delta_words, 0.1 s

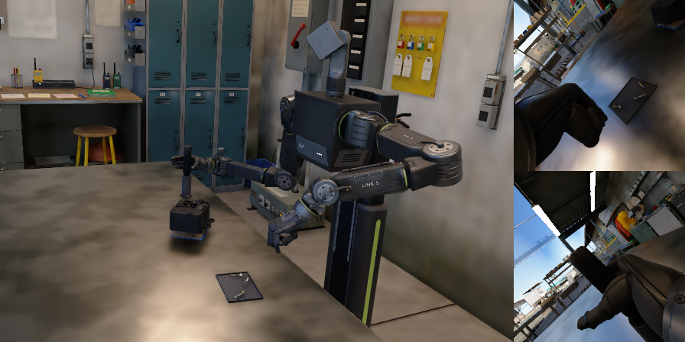R -260 550 1924, -41 -2 -91, -90 -19 40, 81, tips 12 -9 103, 18 86 105, 3 88 105, -10 88 102, -24 86 87. L 92 554 1180, -3 100 1, 100 3 7, 0, tips 18 -37 67, 15 -40 104, 5 -37 62, -9 -34 55, -19 -33 50. Base. Camera 699, 2 28 96, 100 -6 0

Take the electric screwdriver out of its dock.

R left 6 near 14 tipaway 0t500500500i500502499m500500500r500500500l500501500 L tipaway 0t500500500i499500500r500500500l500500500 B500500500
